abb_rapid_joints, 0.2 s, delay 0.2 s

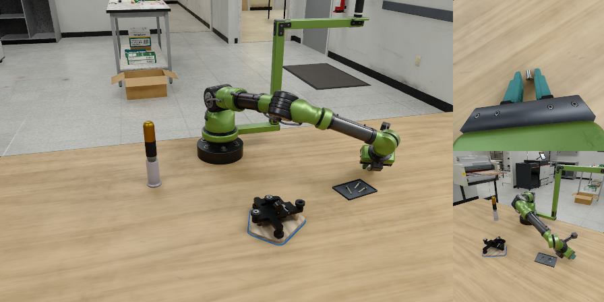R joints -19 76 59 64 -38 82 58, 248 462 787, -64 30 -71, 42 91 0, 26. Camera 1237 -277 1404, -87 21 -45, 24 97 0
MoveAbsJ [-18.7,76.3,59.2,63.9,-38.4,82.1,57.9], vmax, fine, tool0;
g_MoveTo 26.2;

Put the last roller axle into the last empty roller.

MoveAbsJ [-17.0,83.3,63.0,58.3,-37.2,89.2,50.6], vmax, fine, tool0;
